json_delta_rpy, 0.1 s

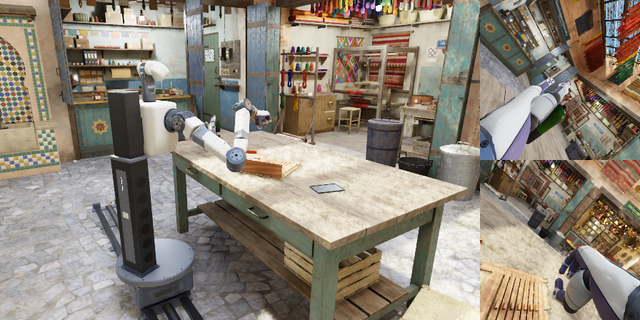R 479 -460 260, 41 -11 -91, 88 -23 42, 1, tips 17 35 106, 18 59 108, 6 43 74, -10 40 66, -21 39 60. L 811 100 182, 89 -40 24, -36 -91 -19, 43, tips 69 -88 87, 34 -140 100, 6 -150 105, -22 -141 102, -48 -119 88. Base. Camera -1142 -1385 609, 80 54 -28, 56 -83 -1

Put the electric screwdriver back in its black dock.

{"right": {"grip": 0.01}, "left": {"position": {"x": -6.8, "y": 8.7, "z": 0.8}, "grip": 0.38, "index": {"index_x": 0.6, "index_y": -1.7, "index_z": -1.5}, "middle": {"middle_x": 0.0, "middle_y": -2.2, "middle_z": -2.2}, "ring": {"ring_x": -0.1, "ring_y": -2.5, "ring_z": -2.4}, "little": {"little_x": 0.2, "little_y": -1.1, "little_z": -1.4}}}
